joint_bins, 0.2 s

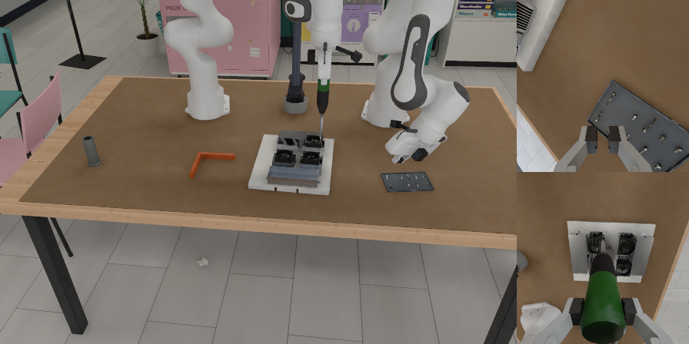R joints 15 6 42 115 -4 60 -32, 383 111 320, -1 2 -100, 100 -1 -1, 37. L joints -25 12 18 148 48 36 -13, 467 360 84, -1 -49 -87, -60 70 -39, 11. Camera 1746 107 939, -80 -12 -59, -13 99 -3

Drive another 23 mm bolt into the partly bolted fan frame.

128 128 128 128 128 128 128 87 136 126 126 132 108 110 132 34
